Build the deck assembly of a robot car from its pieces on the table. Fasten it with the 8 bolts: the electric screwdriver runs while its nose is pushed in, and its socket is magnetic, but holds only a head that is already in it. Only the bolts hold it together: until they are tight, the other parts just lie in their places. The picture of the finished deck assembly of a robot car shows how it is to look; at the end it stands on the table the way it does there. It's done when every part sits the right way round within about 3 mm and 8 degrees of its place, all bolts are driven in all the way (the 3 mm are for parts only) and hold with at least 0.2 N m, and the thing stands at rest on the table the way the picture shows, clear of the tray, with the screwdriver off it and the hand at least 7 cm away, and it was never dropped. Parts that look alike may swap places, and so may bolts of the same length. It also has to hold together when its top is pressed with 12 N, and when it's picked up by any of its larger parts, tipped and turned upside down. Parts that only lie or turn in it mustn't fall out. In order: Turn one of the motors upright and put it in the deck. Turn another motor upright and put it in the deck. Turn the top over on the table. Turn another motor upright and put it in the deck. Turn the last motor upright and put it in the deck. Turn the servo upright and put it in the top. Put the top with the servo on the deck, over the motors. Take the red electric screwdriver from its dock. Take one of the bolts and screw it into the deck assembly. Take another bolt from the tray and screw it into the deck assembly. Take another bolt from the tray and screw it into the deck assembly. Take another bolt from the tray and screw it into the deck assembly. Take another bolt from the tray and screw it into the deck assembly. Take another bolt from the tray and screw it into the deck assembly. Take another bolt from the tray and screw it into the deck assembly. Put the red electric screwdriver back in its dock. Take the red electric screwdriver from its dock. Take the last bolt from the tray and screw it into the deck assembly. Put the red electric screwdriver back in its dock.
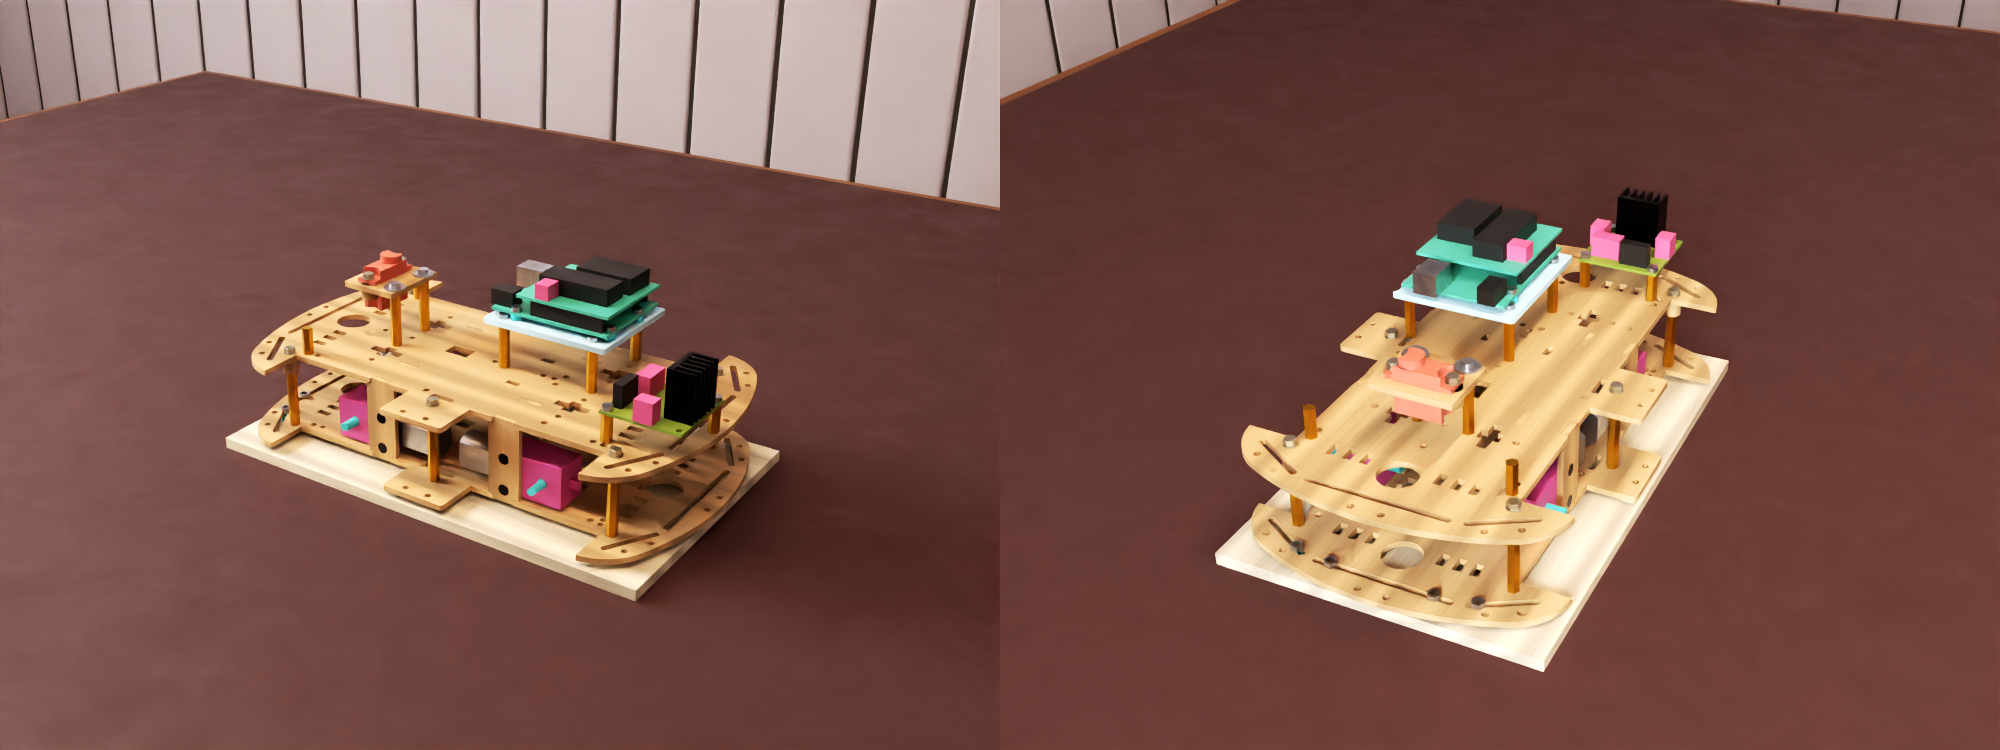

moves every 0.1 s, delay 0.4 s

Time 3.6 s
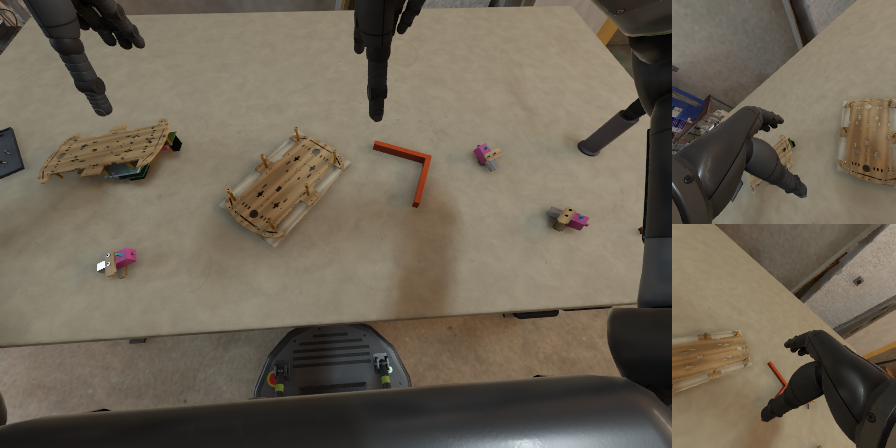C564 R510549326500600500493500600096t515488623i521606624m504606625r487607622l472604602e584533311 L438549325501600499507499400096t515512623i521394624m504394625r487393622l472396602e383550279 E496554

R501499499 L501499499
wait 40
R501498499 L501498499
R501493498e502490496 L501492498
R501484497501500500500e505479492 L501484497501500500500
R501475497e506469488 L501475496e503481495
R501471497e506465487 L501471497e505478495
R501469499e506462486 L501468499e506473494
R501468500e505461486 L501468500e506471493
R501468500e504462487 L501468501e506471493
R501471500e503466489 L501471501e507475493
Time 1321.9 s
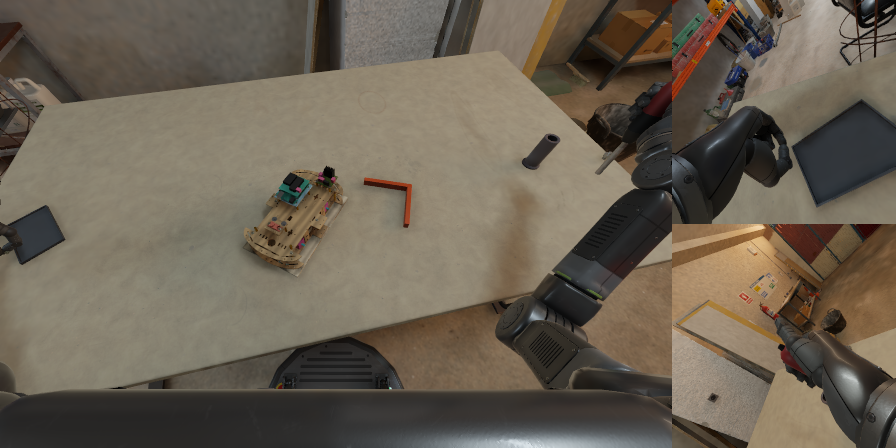C558 R639569372475499597597501525000t566595579i521545586m505539580r489538577l469558581e584617271 L315636316500600501572500569000t518459605i519446607m507456569r490459561l479460556e377584266 E500555

B508452543
B505464533
B503480519
hold
hold
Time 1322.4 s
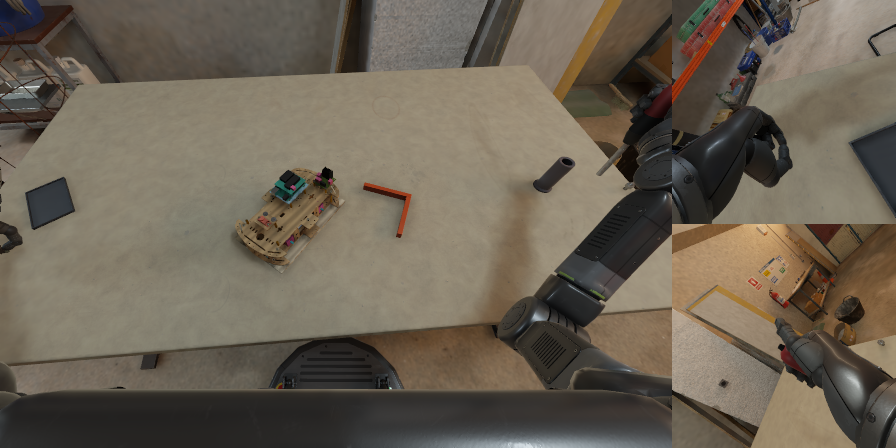C558 R640570372475499597597501525000t566595579i521545586m505539580r489538577l469558581e585617272 L316634316500600501572500569000t518459605i519446607m507456569r490459561l479460556e377584267 E500555

hold
hold
hold
hold
hold
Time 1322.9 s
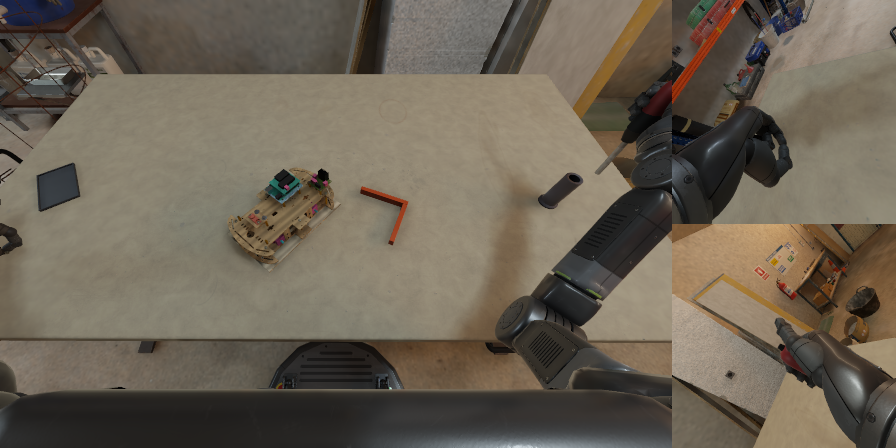C558 R639569372475499597597500525000t566595579i521545586m505539580r489538577l469558581e585617272 L316636316500600501572499569000t518459605i519446607m507456569r490459561l479460556e378584267 E500555

hold
hold
hold
hold
hold
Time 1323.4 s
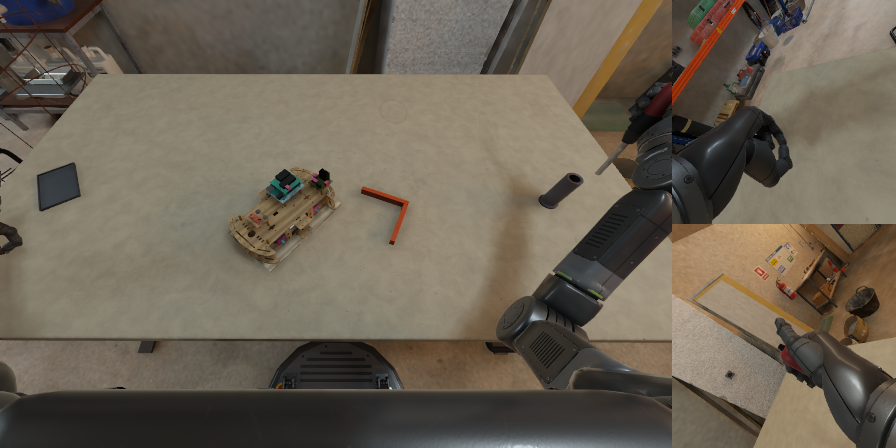C558 R640569372475499597597501525000t566595579i521545586m505539580r489538577l469558581e585617272 L316636316500600500572500569000t518459605i519446607m507456569r490459561l479460556e378584267 E500555

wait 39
L501494500500501500500
L503484500500504500500
L504473500500509500500
L505467500499514499500
L506464502498518499500
L508466503498520499500
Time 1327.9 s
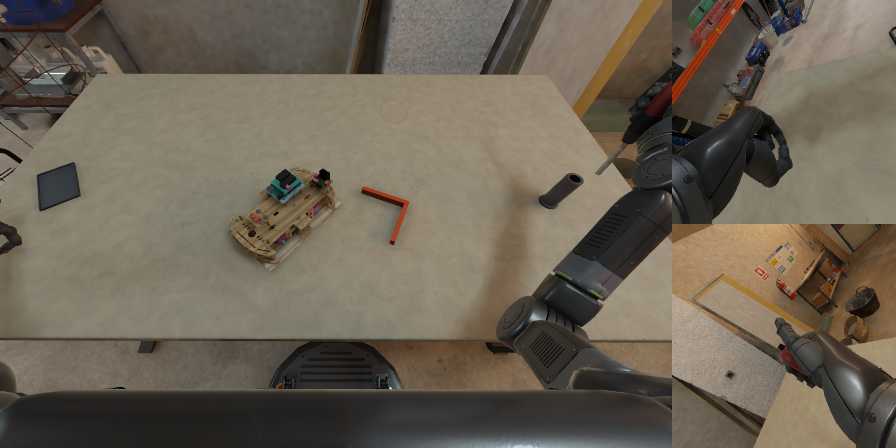C558 R640569372475500597597501525000t566595579i521545586m505539580r489538577l469558581e586617272 L316634316500600500573500568000t518459605i519446607m507456569r490459561l479460556e378584267 E500555

L511470504499521499500
L516475505499521499500
L520481507499520499500
L525488509499521499500
L529493510499521499500e495494486
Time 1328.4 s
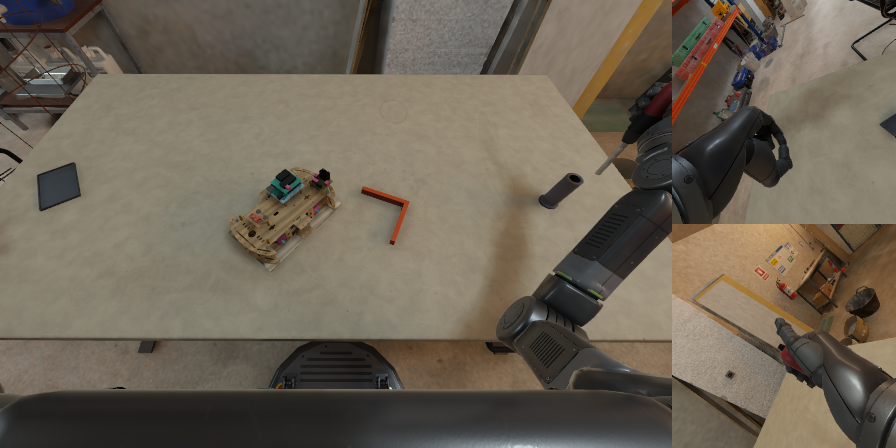C558 R640569372475499597597501525000t566595579i521545586m505539580r489538577l469558581e586617272 L319619317501600498589500545000t518459605i519446607m507456569r490459561l479460556e373580258 E500555

L532497510498520499500
L534497511498520499500
L535499512499520498500
L534500512499521498500
L534501512499521499500
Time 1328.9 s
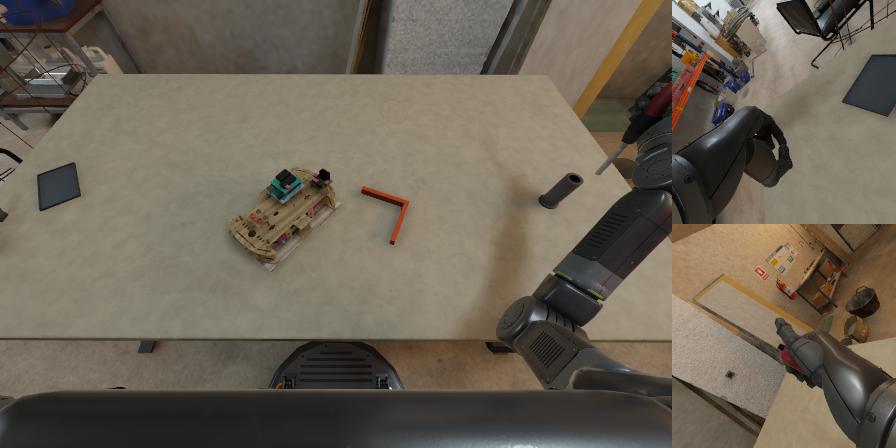C558 R640569372475499597597501525000t566595579i521545586m505539580r489538577l469558581e586617272 L331612321501600495600500510000t518459605i519446607m507456569r490459561l479460556e369576249 E500555

L534500512499521499500
L534499512499520499500
L536499513499519499500
L542499515499518499500
L547498516499516500500
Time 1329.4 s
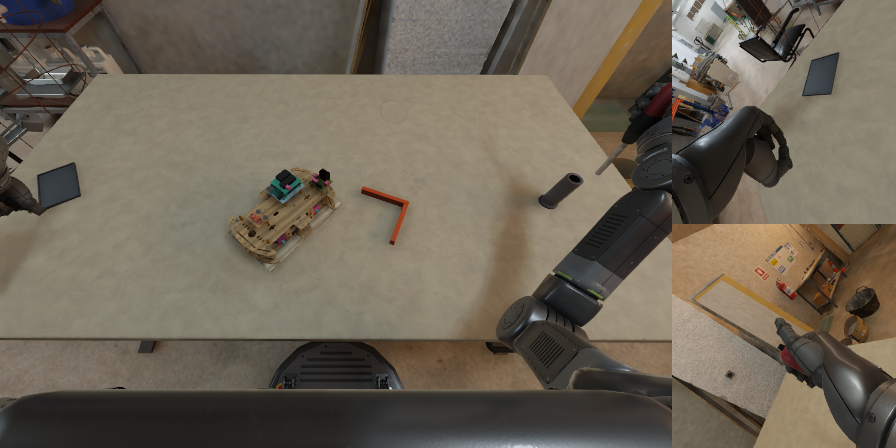C558 R640569372475499597597501525000t566595579i521545586m505539580r489538577l469558581e585617272 L348612327500600493596498474000t518459605i519446607m507456569r490459561l479460556e369576246 E500555

L552498518499515500500
L554498519499515500500
L554498518499515500500
L553498517499515501500
L552499518499514501500
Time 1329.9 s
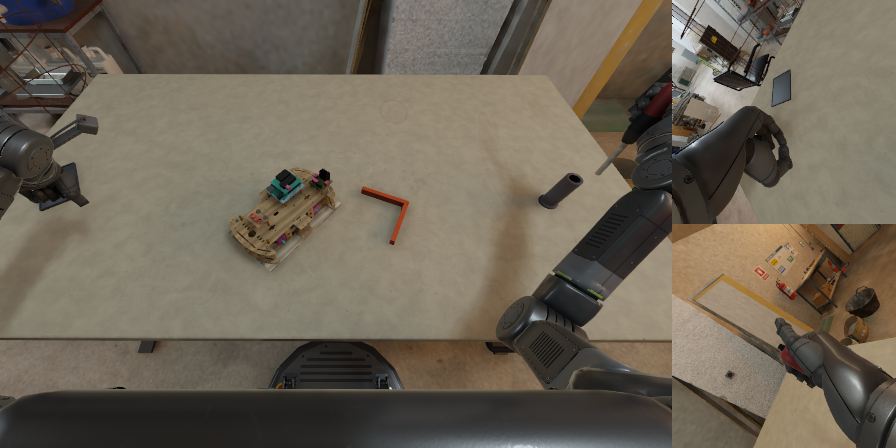C558 R640569372475499597597501525000t566595579i521545586m505539580r489538577l469558581e585617272 L369612335498600491583497445000t518459605i519446607m507456569r490459561l479460556e371580250 E500555

L552499519500514500500e519511529
L553501519500515500500
L552501518499514500500
L553501518499514500500
L554499519500514500500
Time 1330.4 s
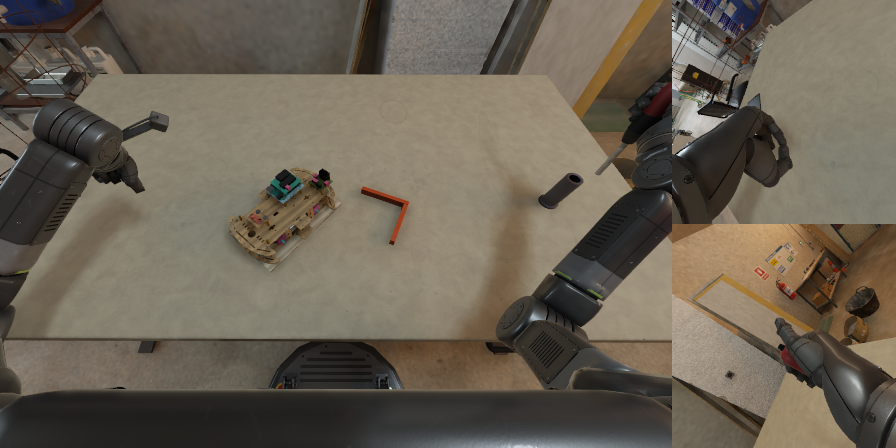C558 R640569372475499597597501525000t566595579i521545586m505539580r489538577l469558581e585617272 L396611344494599490567496426000t518459605i519446607m507456569r490459561l479460556e379588264 E500555

L553499519500515500500
L553498520499515501500
L553498519499515501500
L554498517500514500500
L553499516500514500500e530497524
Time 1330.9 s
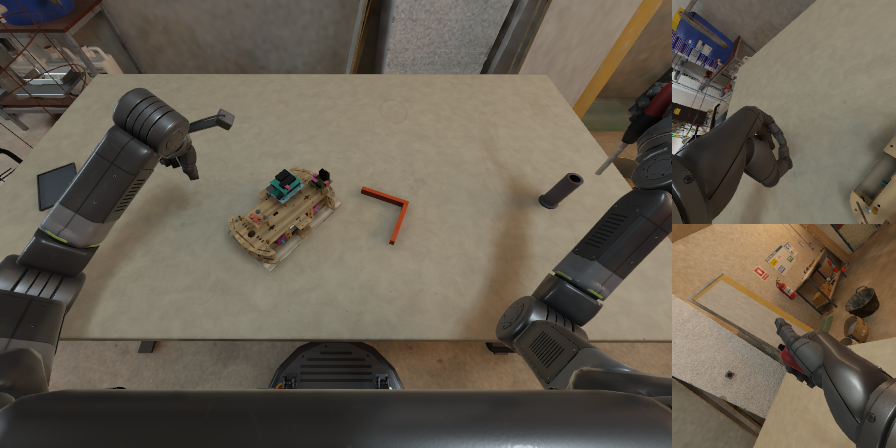C558 R640569372475500597597501525000t566595579i521545586m505539580r489538577l469558581e585617272 L423612354490599490546496411000t518459605i519446607m507456569r490459561l479460556e391593279 E500555

L554499517500514500500
L553498518500514500500
L552501518500515500500
L548507517499516501500
Rm500500496 L540516514499516501500
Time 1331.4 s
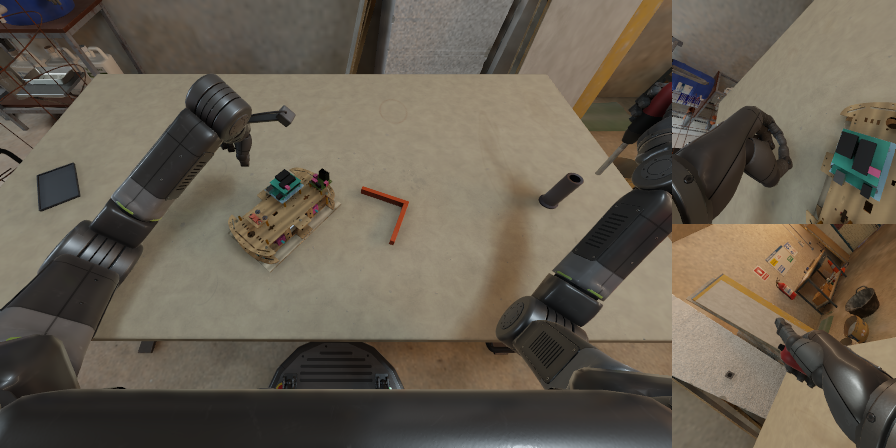C558 R640569372475499597597501525000t566595579i521545586m505539580r489538577l469558581e585617271 L450612364487599492522495403000t518459605i519446607m507456569r490459561l479460556e407593293 E500555

L528526509500515500500
L515531504500513500500
Rr500500498 L504528500500509500500
L500520499500506499500
L498509499
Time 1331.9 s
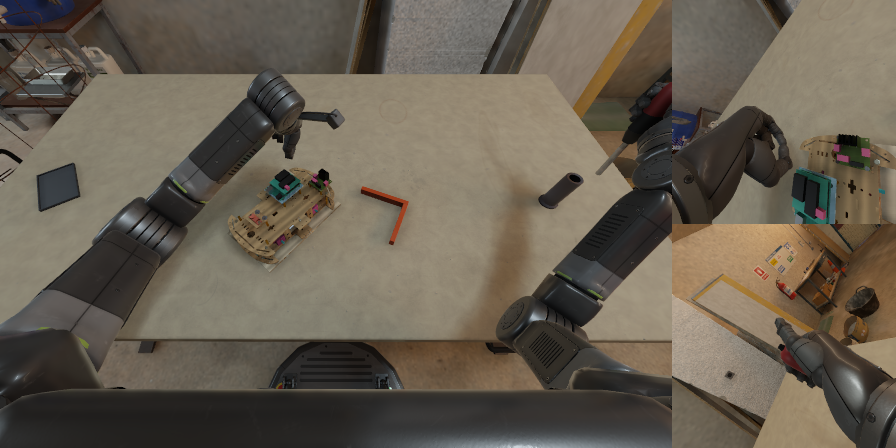C558 R640569372475499597597501525000t566596579i521545586m505538580r489538577l469558581e585617271 L474616373483598494495493400000t518459605i519446607m507456569r490459561l479460556e423591302 E500555

hold
hold
hold
hold
hold
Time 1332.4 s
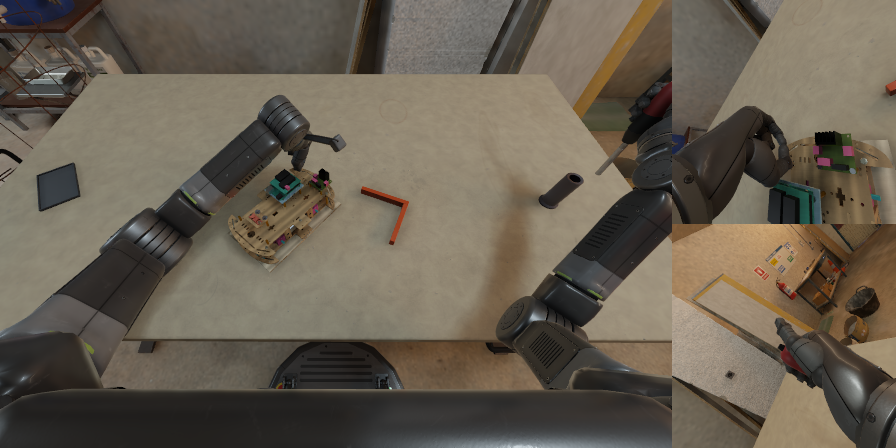C558 R639569372475499597597501525000t566596579i521544586m505538579r489537576l469558581e585617271 L476626374482598495483492402000t518459605i519446607m507456569r490459561l479460556e424595300 E500555

L499499499
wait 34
L499500499
L499506499
L499511499500500501500
L498512499
L498509500
L498505499
hold
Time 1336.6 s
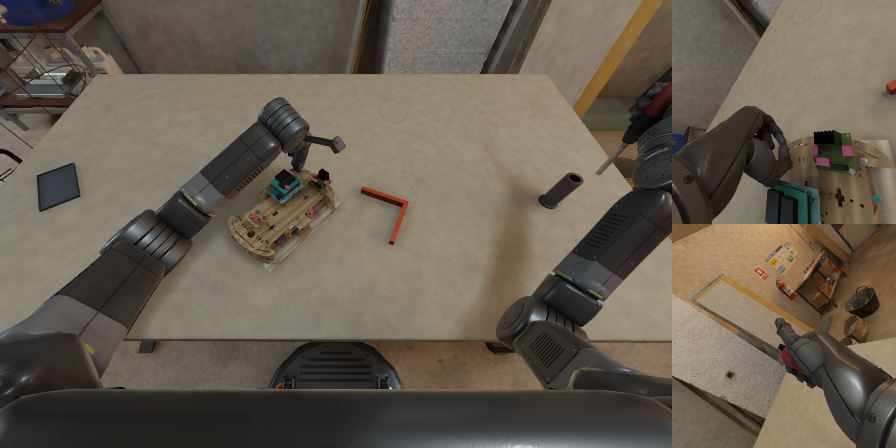C558 R640569372475499597597501525000t566596579i521544586m505538579r489537576l469558581e585617271 L476628374482598495483492402000t518459605i519446607m507456569r490459561l479460556e424596300 E500555

hold
hold
hold
hold
hold
L499499499
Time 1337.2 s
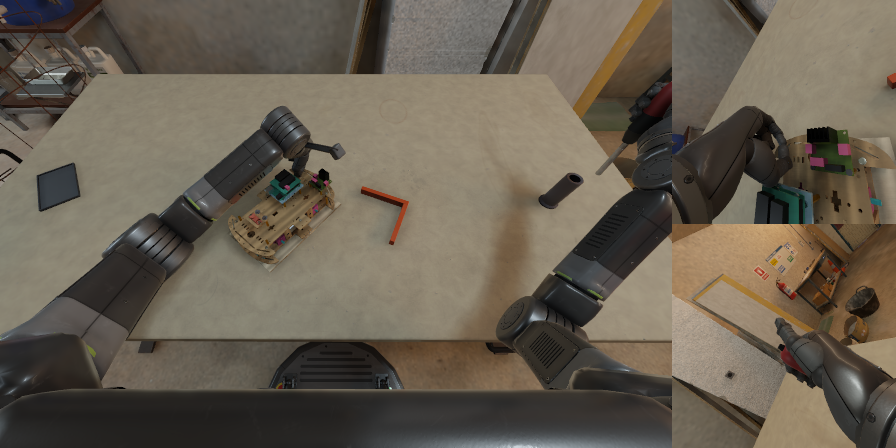C558 R640569372475499597597501525000t566596579i521544586m505538579r489537576l469558581e585617271 L476632374482598495483492402000t518459605i519446607m507456569r490459561l479460556e424597299 E500555

L499500499
L499502499
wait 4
Ri500499497m500500497
Rr500500498
Rm500500498
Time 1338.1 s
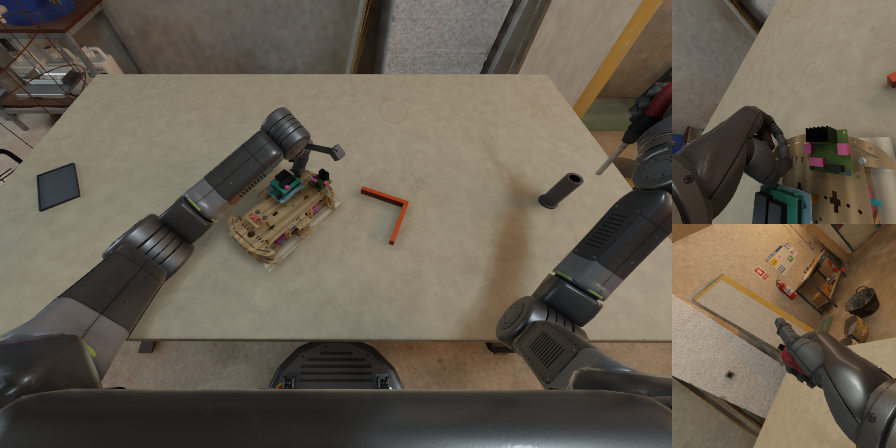C558 R640569372475499597597501525000t566596579i521545586m505538580r489537577l469558581e585617271 L476632374482598495483492402000t518459605i519446607m507456569r490459561l479460556e424597299 E500555

hold
Ri500499497m500500498r500500498 L499500499
Lt501500500
Lt500501500i500499500
Rm500500498r500500498 Lt500502500i500498500
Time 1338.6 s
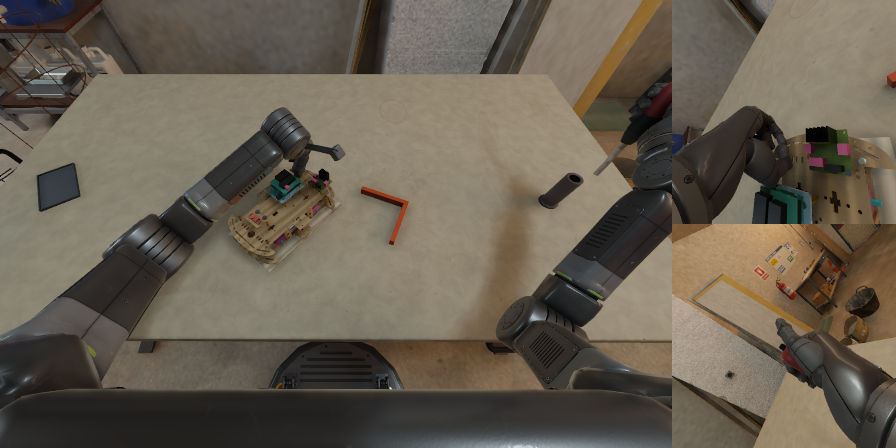C558 R640569372475499597597501525000t565596579i521544584m505538577r489537575l469558581e585617271 L476632374482598495483492402000t518459605i519446607m507456569r490459561l479460556e424597299 E500555

hold
hold
Rm500500498r500500498 Li500498501
Ri500499498m500500498 Li499498501
Rm500500498r500500498 Li499498501
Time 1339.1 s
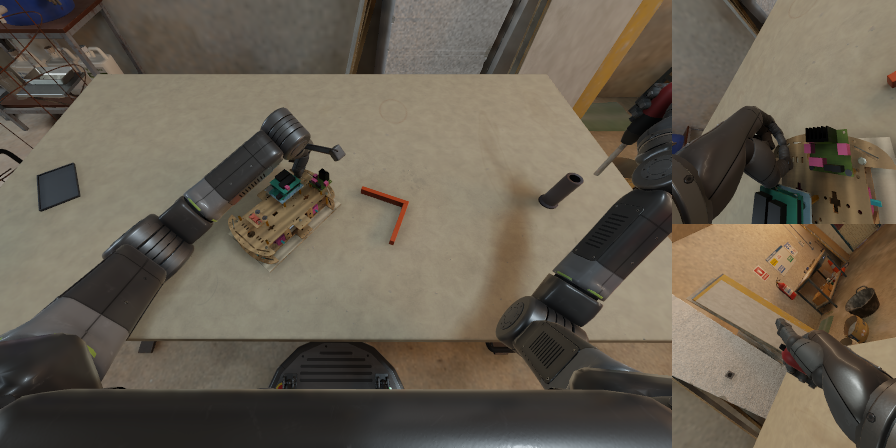C558 R640569372475499597597501525000t565596579i521543584m505537576r489536574l469558581e585617271 L476632374482598495483492402000t518461606i519446606m507456569r490459561l479460556e424597299 E500555

Ri500499497m500500498 L499499500i499498501
Rm500500498r500500498 L500499500
Rm500500498 L501499501i499498501
Rm500500498r500500498 L502499502
Rm500500498 L501499503
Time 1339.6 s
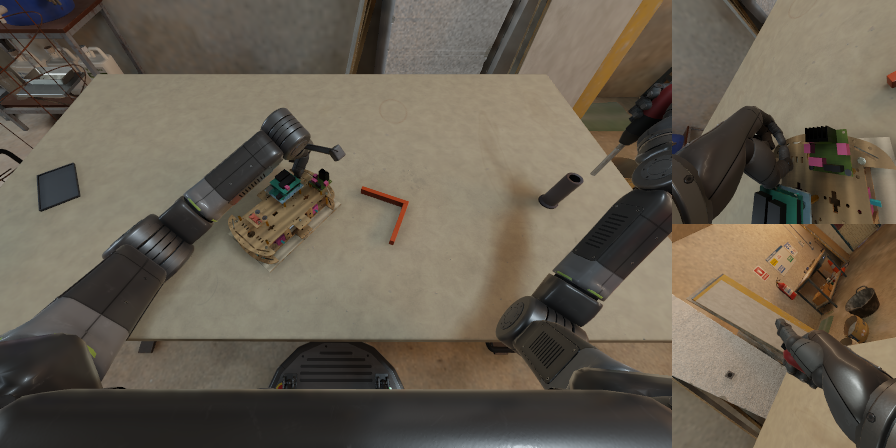C558 R640569372475499597597501525000t565596580i521542583m505538574r489536572l469558581e585617271 L476632374482598495483492402000t518461605i519445607m507456569r490459561l479460556e424597299 E500555

Rm500500498r500500498 L500499502
Ri501499497 Lm500500501r500500501
Rm500500498r500500498 Lt500501500m500500503r500500503l500500502
L499499496t500501501m500500504r500500503l500501503
Rm500500498r500500498 L499499494r500500503
